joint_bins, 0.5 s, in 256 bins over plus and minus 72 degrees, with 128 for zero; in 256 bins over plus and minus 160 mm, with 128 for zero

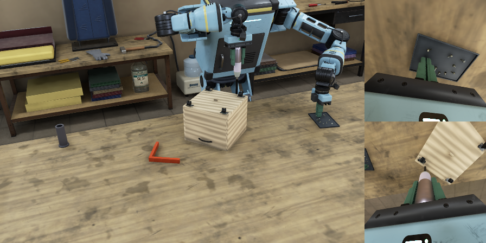R joints 126 41 -88 112 104 -96 70, 434 -168 1090, 1 0 -100, 3 -100 0, 32. L joints 83 45 -86 94 69 -76 133, 484 255 775, 0 0 -100, 99 -13 0, 2. Torso joints 450. Base. Camera 1840 -810 1622, -85 23 -47, 28 96 -5

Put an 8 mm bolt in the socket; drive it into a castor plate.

128 128 128 128 128 128 128 0 129 128 129 130 129 126 129 0 128 128 128 128
